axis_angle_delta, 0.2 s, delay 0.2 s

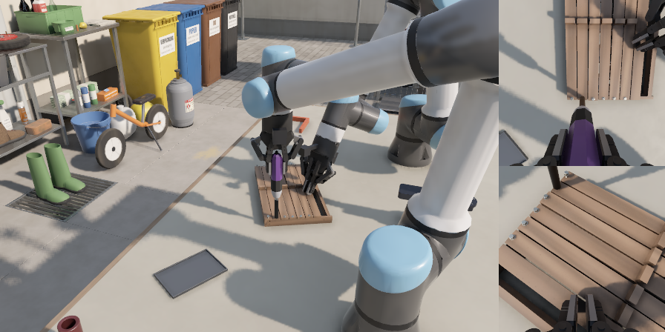R 323 -18 813, 22 38 -90, 87 -50 0, 9. L 376 137 948, 0 1 -100, -89 -45 0, 28. Camera 72 1046 1454, 34 -82 -47, -93 -38 -2

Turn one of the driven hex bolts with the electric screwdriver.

right position: -0.1 0.0 -0.8; rotation: -0.62 0.78 0.04 0.4; gripper: 1.0
left position: 0.0 0.0 -0.6; rotation: -0.80 -0.59 -0.11 0.4; gripper: 1.8
